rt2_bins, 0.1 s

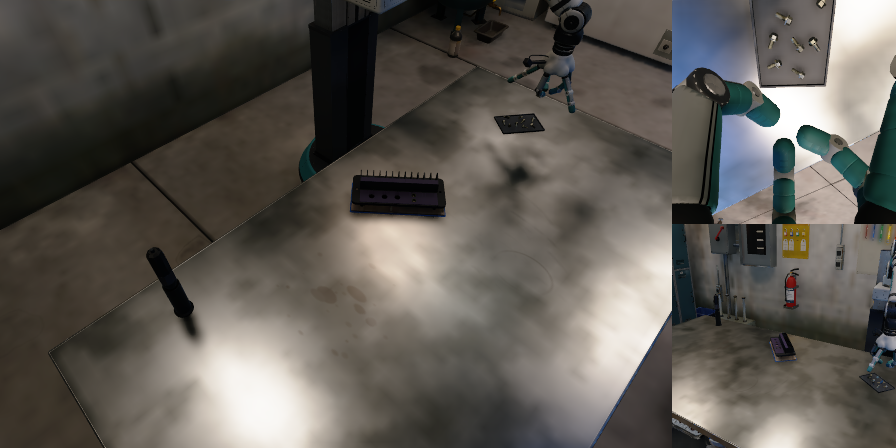R 726 81 127, 0 0 -100, 10 99 0, 21, tips 0 -19 133, 113 -36 129, 11 15 133, -11 15 132, -113 -36 129. Base. Camera 1105 -1311 973, -45 46 -76, 73 69 -1

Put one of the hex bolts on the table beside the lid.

0 128 129 123 128 128 96 215 128 128 128 128 128 128 128 128 128 128 128 128 128 128 128 128 128 128
